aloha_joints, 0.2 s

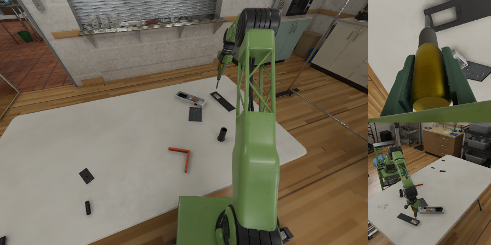R joints 4 52 63 7 70 52, 1048 -47 207, -6 13 -99, -86 -51 -1, 34. Torso joints 587. Base. Head 2 48. Camera 19 197 747, 67 2 -74, 3 -100 0
[0.076, 0.902, 1.105, 0.125, 1.218, 0.903, 0.33, 0.587, 0.000, 0.000, 0.000, 0.034, 0.836]

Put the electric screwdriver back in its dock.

[0.076, 0.902, 1.105, 0.125, 1.218, 0.903, 0.00, 0.587, 0.000, 0.000, 0.000, 0.034, 0.836]
